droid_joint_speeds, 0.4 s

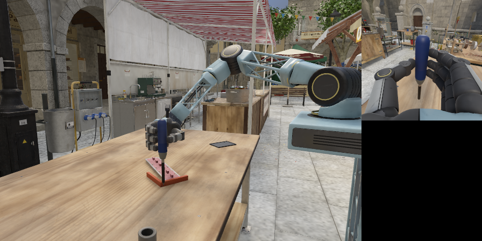R joints 28 73 52 105 37 61 -47, 554 354 979, -47 88 -2, 88 47 0, 25, tips 0 -26 175, 30 22 178, 0 22 178, -30 22 178. Torso joints 514. Base. Camera 82 1012 1177, 51 -84 -16, -86 -52 0

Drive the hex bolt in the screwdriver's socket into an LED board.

[0.35, 0.00, -0.07, -0.01, 0.03, 0.01, -0.07, 0.93, 0.000, 0.000, 0.000, 0.000, 0.000, 0.000, 0.000, 0.000, 0.000, 0.000, 0.000, 0.000, 0.000, 0.000, 0.000, 0.000]
